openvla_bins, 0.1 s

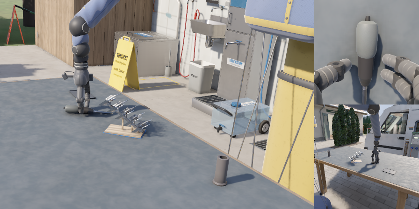R -338 8 1816, -3 95 32, -3 -32 95, 55, tips 0 -40 177, 15 38 178, -15 38 178. Base. Camera 657, 8 -94 -32

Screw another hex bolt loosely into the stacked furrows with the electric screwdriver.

128 128 128 128 128 128 93 128 128 128 128 128 128 128 128 128 128 128 128
